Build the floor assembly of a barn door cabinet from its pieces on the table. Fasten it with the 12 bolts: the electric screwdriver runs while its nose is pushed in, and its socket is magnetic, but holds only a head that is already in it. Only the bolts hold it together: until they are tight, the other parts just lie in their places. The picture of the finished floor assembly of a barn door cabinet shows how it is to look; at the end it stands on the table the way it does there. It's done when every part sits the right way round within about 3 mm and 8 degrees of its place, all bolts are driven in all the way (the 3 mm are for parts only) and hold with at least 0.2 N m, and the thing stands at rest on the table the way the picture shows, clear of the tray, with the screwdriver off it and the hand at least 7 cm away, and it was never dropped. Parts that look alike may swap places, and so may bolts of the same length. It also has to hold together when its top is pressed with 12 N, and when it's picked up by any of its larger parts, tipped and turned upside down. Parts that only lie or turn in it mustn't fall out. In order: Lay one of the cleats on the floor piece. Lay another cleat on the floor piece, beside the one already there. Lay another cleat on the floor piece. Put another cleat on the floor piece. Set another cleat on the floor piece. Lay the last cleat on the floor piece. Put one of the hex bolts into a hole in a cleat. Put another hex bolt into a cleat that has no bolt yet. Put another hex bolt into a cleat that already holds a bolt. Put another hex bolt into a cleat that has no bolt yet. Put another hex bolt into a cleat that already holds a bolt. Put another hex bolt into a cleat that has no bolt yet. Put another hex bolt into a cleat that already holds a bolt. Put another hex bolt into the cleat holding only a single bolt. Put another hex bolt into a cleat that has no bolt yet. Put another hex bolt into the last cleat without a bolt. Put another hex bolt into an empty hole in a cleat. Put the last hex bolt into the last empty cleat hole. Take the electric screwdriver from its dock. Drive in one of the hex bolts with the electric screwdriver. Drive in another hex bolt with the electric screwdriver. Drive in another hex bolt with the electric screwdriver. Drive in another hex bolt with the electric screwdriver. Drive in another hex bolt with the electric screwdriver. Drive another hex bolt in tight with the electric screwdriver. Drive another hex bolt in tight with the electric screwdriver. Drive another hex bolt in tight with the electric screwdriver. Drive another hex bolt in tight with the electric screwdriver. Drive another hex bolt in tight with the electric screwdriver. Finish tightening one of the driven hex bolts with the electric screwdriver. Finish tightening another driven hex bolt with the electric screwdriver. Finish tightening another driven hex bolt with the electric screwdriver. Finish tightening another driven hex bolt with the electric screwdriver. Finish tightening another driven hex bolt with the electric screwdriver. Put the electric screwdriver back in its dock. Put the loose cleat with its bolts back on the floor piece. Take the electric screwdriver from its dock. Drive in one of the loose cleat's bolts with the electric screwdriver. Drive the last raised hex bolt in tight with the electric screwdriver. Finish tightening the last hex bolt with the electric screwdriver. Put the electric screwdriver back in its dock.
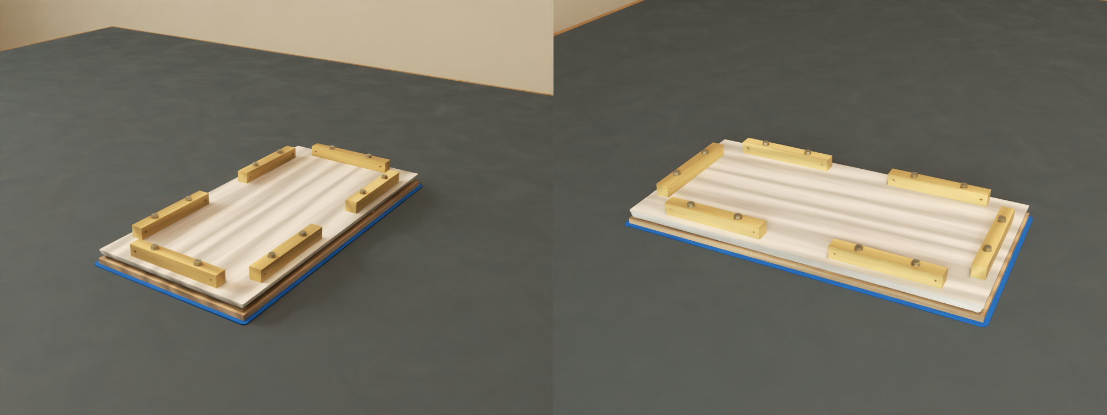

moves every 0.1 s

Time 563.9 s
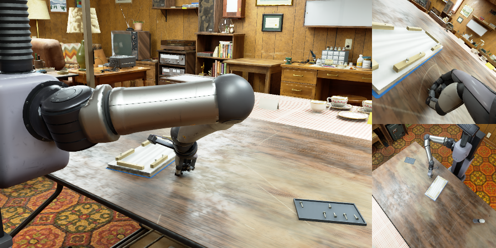C516 R495606497478597510539499592000t514533590i516544592m505537562r492534555e518529409

Rm500500497
Rr500500498
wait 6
Rm500500499
hold
hold
hold
R499498500
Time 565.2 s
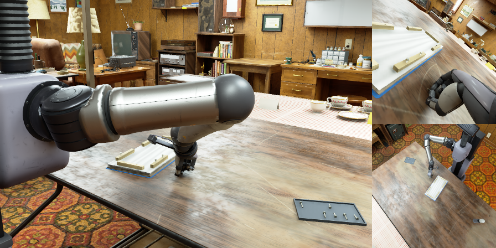C516 R495606497478597510539500592000t514533590i516544591m505537559r492534553e518529409

R499494500499500499500t501501500
R498487500498500496500
R495479501496500492500
R490472501493500486500
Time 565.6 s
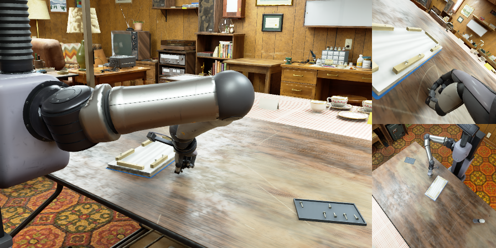C516 R495604497480598509539500592000t515533590i516544591m505537559r492534553e518527409

R485468502491500482500
R479469501490500479500
R474472501490500477500t500501499e486469538
R469476501490500477500
